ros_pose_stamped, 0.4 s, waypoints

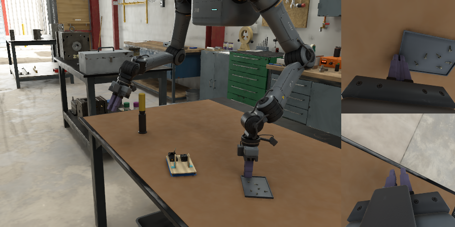R 475 -197 171, 49 5 -87, 56 -78 27, 14. L 144 397 15, 1 1 -100, 57 82 2, 3. Base. Camera 944 1218 594, -47 -84 -29, -87 49 1
right_pose: {position: {x: 0.4746, y: -0.1973, z: 0.1711}, orientation: {x: 0.911, y: 0.322, z: 0.248, w: 0.059}}
right_gripper: {position: 0.0142}
left_pose: {position: {x: 0.1441, y: 0.3965, z: 0.0153}, orientation: {x: 0.300, y: 0.954, z: 0.008, w: 0.001}}
left_gripper: {position: 0.0027}
base: {forward: 0.0000, left: 0.0000, turn_left: 0.000}

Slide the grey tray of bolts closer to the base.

right_pose: {position: {x: 0.4735, y: -0.1989, z: 0.1711}, orientation: {x: 0.912, y: 0.323, z: 0.248, w: 0.060}}
left_pose: {position: {x: 0.1243, y: 0.3640, z: 0.0123}, orientation: {x: 0.302, y: 0.953, z: 0.002, w: 0.001}}
left_gripper: {position: 0.0004}
